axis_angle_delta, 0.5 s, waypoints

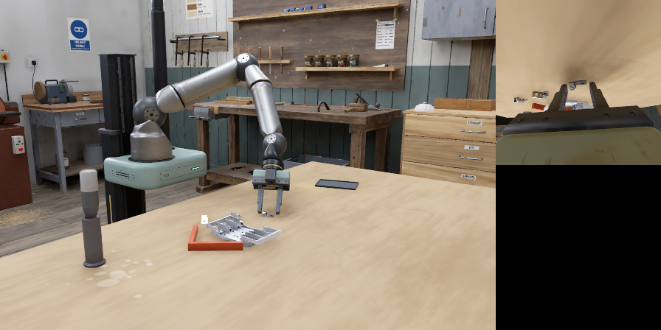R 552 11 20, 31 -57 -77, 88 48 0, 42. Base. Camera 1278 -1001 430, -61 76 -22, 78 62 0

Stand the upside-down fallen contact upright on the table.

position: -0.2 0.0 5.1
base: 0.0 0.0 0.0
